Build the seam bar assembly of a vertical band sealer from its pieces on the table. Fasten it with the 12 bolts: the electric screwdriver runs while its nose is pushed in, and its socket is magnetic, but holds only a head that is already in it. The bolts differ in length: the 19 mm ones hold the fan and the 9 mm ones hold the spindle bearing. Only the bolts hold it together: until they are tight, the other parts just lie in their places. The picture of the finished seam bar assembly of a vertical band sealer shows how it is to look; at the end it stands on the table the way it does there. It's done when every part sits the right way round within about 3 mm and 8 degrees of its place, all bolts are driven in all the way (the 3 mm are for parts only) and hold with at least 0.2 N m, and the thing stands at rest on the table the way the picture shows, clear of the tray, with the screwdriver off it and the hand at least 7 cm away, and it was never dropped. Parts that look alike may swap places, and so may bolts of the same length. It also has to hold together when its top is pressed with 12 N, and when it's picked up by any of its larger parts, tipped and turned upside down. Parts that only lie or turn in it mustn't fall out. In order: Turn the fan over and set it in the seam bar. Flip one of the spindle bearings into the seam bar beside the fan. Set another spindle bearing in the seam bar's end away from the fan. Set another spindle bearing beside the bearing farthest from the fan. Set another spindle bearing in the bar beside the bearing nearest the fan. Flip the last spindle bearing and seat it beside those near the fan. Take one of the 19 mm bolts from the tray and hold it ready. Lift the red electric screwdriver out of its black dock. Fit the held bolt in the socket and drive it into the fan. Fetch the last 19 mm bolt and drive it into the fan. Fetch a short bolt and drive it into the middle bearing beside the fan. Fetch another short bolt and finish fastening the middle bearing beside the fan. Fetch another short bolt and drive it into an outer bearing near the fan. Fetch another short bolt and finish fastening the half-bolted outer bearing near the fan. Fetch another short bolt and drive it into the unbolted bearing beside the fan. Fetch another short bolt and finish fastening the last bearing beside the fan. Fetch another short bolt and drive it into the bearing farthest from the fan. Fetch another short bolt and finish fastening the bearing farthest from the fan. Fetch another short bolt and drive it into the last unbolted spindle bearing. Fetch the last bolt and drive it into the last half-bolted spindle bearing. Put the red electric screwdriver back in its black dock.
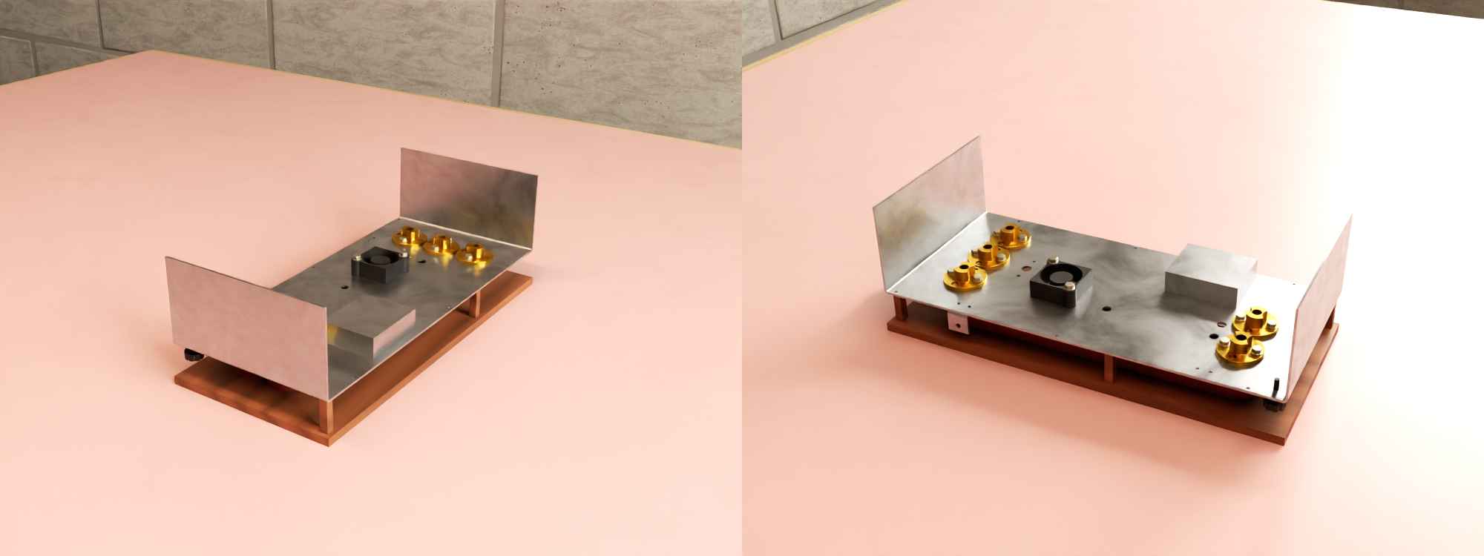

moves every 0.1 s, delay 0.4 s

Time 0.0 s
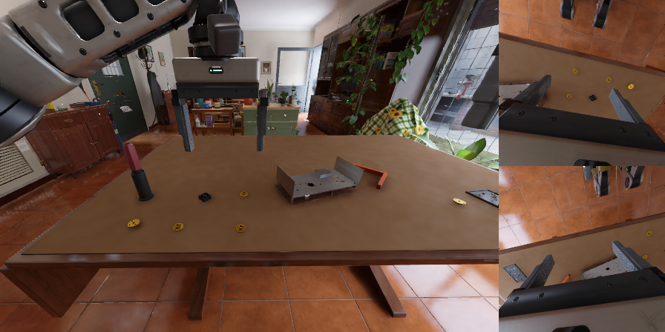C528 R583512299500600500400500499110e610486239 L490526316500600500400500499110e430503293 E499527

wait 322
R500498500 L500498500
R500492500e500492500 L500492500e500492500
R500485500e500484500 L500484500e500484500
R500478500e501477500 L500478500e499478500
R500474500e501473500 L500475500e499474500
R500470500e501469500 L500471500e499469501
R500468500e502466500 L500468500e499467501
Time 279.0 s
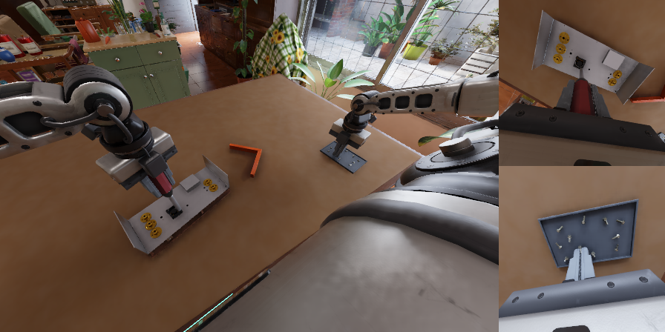C551 R584621364499600499564500423001e605530305 L450585302499600500554501584028e396529254 E467550

R445494479501462521500
R445494478504462523500
R446494478506463524500
R447494478508464525500
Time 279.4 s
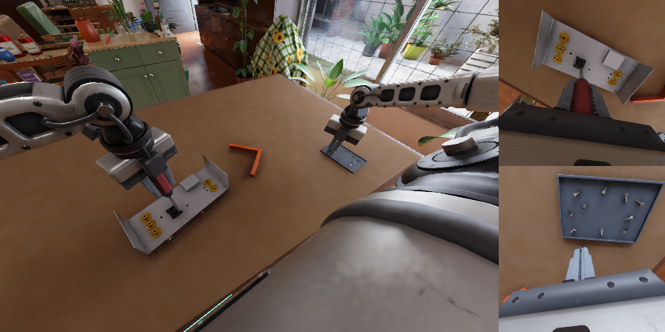C551 R572615360485599495583510445001e606528304 L450585302499600500554501584028e396530254 E467550

R448494476511465527500
R450494472514467528500
R452495469516470528500
R453495467518472529500
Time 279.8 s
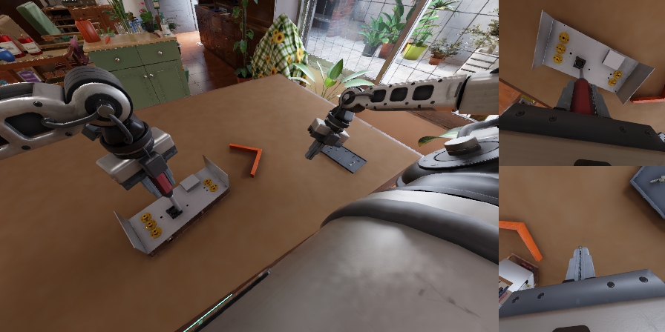C551 R548612351459590484591541497001e606530305 L450585302499600500554501584028e396530254 E467550

R455494466520473530500
R457492464522475531500
R459491462524478532500
R460489461525481532500
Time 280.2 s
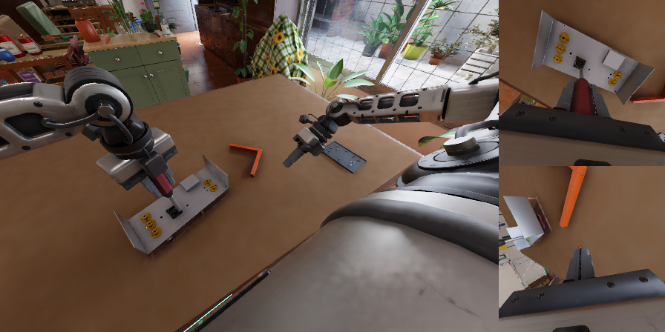C551 R526609339436572474557567547001e604534307 L450585302499600500554501584028e396530254 E467550

R460489462526484532500
R459491462526487532500
R461493465524490529500
R465494472520493523500e486532502
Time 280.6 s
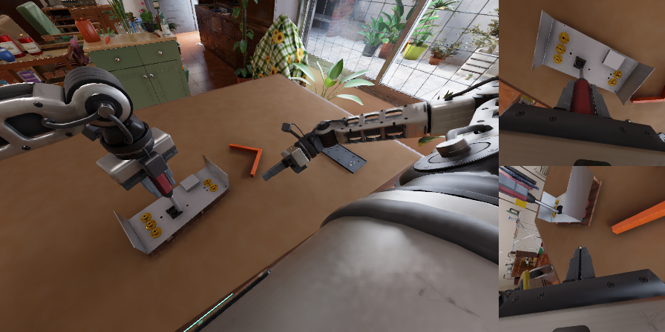C551 R508606323419548467503560580001e602539309 L450585302500600500554501584028e396530254 E467550

R472495479514496516500
R480497486508498509500
R489500492503499504500
hold
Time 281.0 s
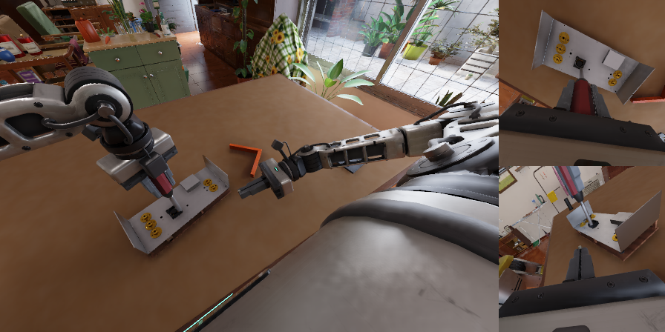C551 R490602307410521463467519592001e598552310 L450585302499600500554501584028e396530254 E467550

R499501500
hold
hold
hold
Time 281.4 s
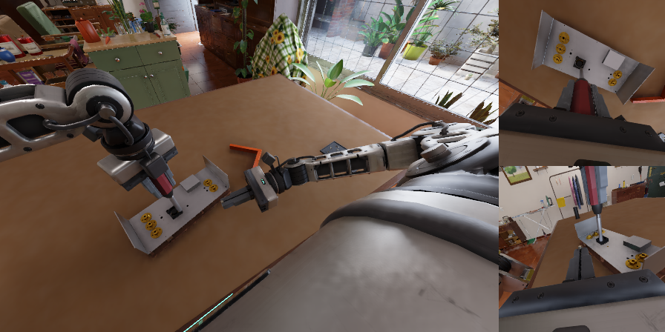C551 R481601300408511461461501592001e594561310 L450586302500600500554501584028e396530254 E467550

hold
hold
R500500500501500500500
hold
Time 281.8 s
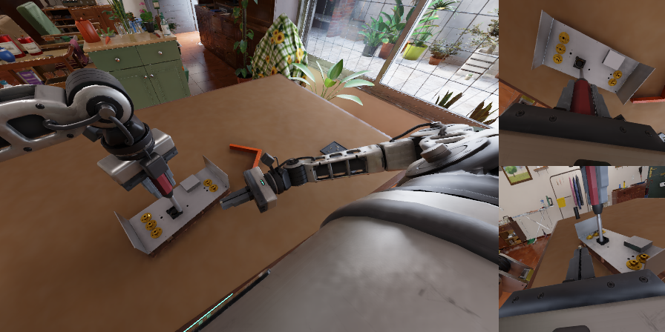C551 R481601300408511461461501592001e594561311 L450586302500600500554501584028e396530254 E467550

hold
hold
hold
hold
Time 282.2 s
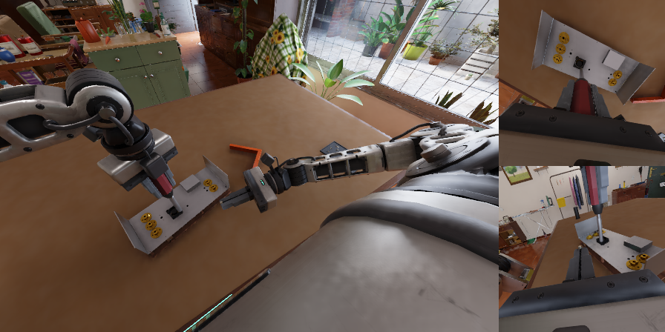C551 R481601300408511461461500592001e594561311 L450586302500600500554501584028e396530254 E467550

hold
hold
hold
hold
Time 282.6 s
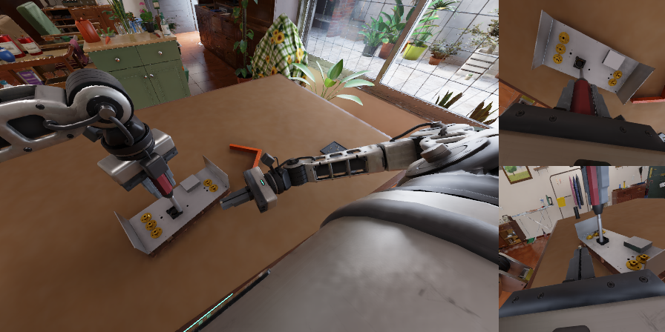C551 R481601300408511461461500592001e594561310 L450586302500600500554501584028e396530254 E467550

hold
hold
hold
hold
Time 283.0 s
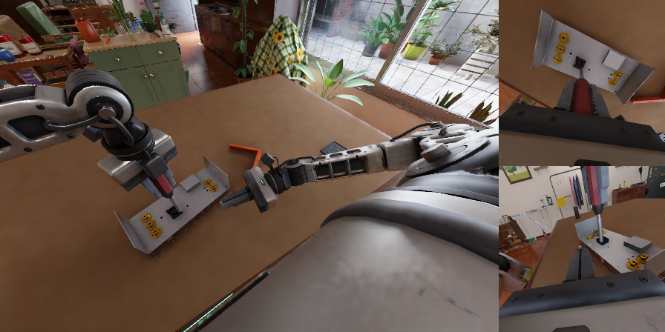C551 R481601300408512461461500592001e594561310 L450586302500600500554501584028e396530254 E467550

hold
hold
hold
hold
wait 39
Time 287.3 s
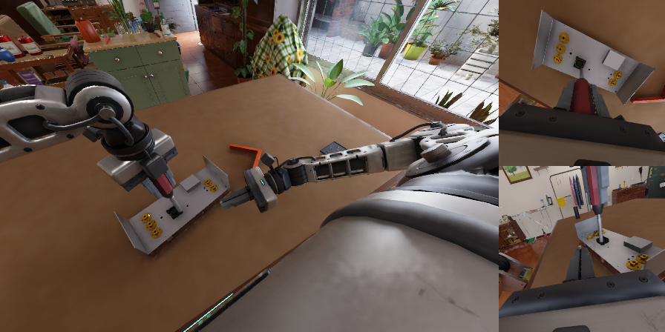C551 R481601300408512461461500592001e594561310 L450586302500600500554500584028e396530254 E467550

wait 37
L499501500
L499498500
L500494501
L502489500500502500500
L505482500501505500500
L509481499500508500500
L512483499500511500500
L515486498500515500500
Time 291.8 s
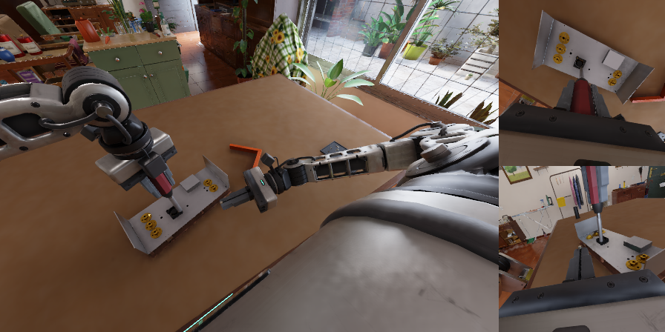C551 R481601300408512461461500592001e594561310 L450585302500600500555500584028e396530254 E467550

L517489498500517500500
L518490498500518500500
L518491498500518500500
L518492497500518500500
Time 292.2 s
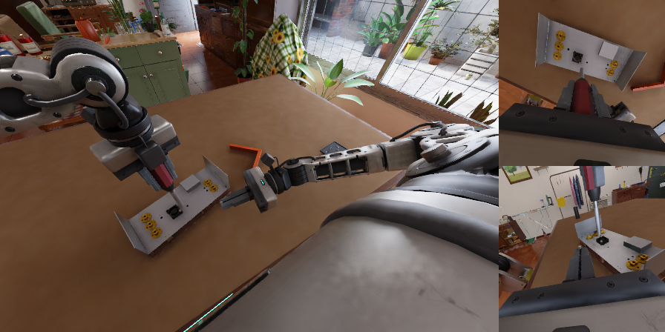C551 R481601300408512461461500592001e594561310 L454577302500600500566500575028e398526255 E467550

L518492498500518500500
L518491498500518499500
L518491498500518499500
L518492498500518500500
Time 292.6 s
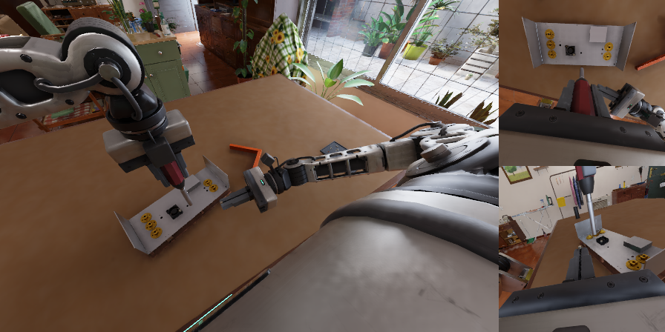C551 R481601300408512461461500592001e594561310 L462573301500600500584500555028e402524259 E467550

L518493498500517500500
L518493498500517500500
L517494497500516500500
L516496497500514500500
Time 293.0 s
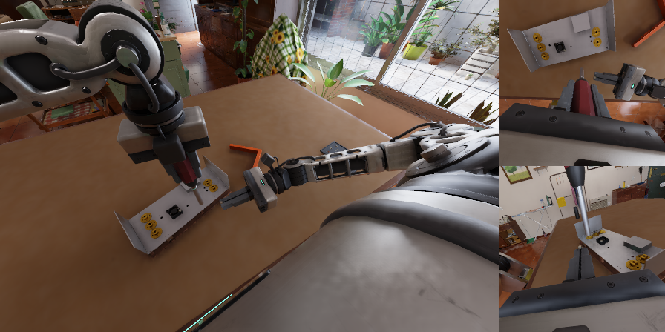C551 R481601300408512461461500592001e594561310 L470570300501600500595499530028e407522263 E467550

L513498498500511499500
L509500499500507499500
L506501500500503500500
hold
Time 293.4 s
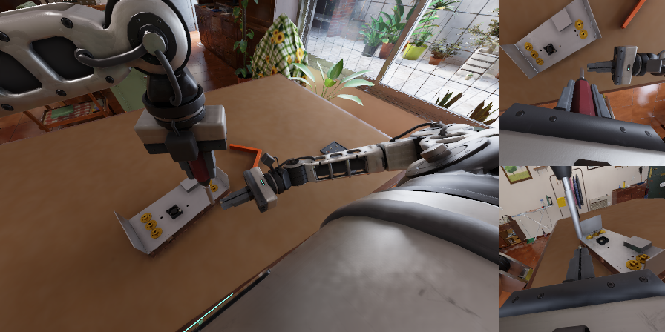C551 R481601300408511461461500592001e594561310 L477567299500600500600500506028e412521266 E467550

hold
hold
hold
hold
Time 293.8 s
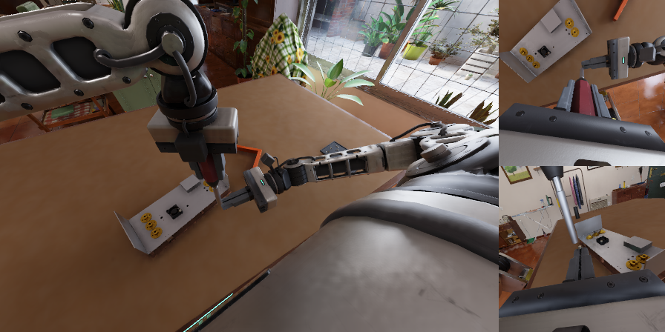C551 R481601300408512461461500592001e594561310 L481568298500600500600500496028e415521268 E467550

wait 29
L501500502500497500500
L501501504500494500500
L501501504500492500500
L500502503501494500500
L500501502501497500500
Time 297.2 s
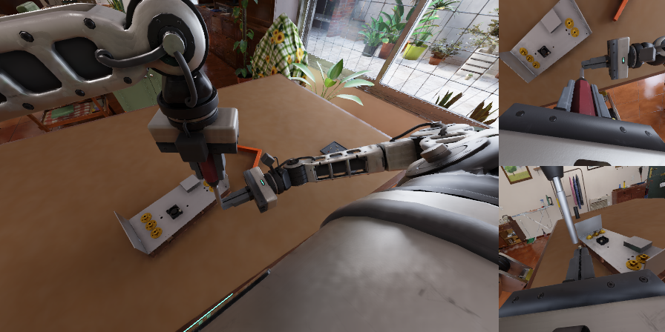C551 R481601300408512461461500592001e594561310 L481568299500600500600500497028e416521268 E467550

L500501500500499500500
L500501500
L500502500
L500503500
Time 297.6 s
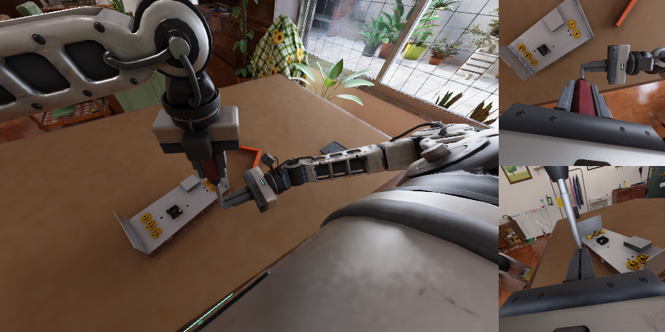C551 R481601300408512461461500592001e594561310 L481569300501600501600499506028e416521268 E467550

L500502500500497500500
L500501500500490500500
R500499500 L500500500500489500500
L500499500500498500500
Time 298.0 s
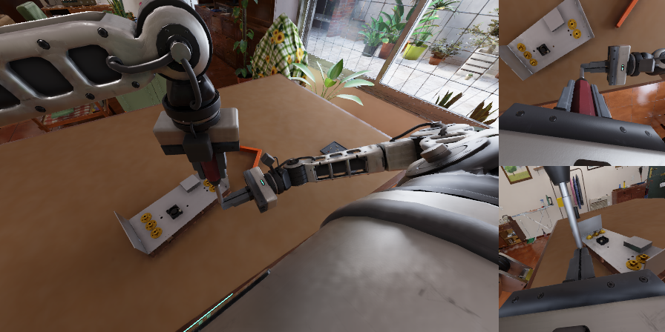C551 R481601300408512461461500592001e594561310 L481569300501600500600499507028e416522268 E467550

L500499500500508500500
L500499500500515500500
L501500500500516500500
L501500500500514500500
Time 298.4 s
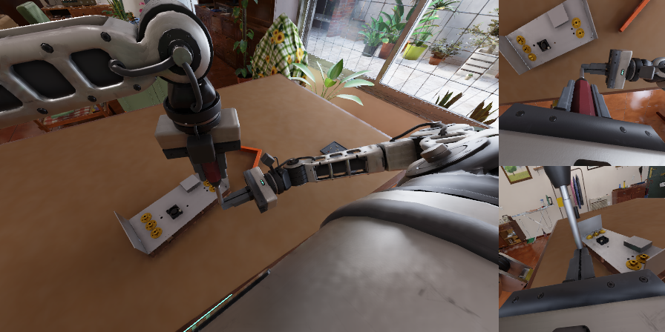C551 R481601300408512461461500592001e594561310 L481570300500600500598499518028e416522268 E467550

hold
L500499500500494500500
L499499500500487500500
hold
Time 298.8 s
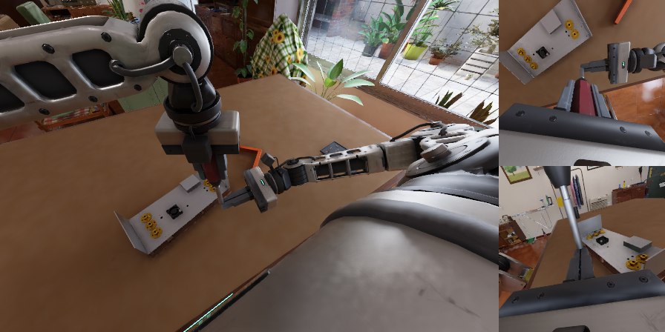C551 R481601300408512462461500592001e594561310 L481570300500600500600500498028e416522269 E467550

hold
hold
hold
Le500495499
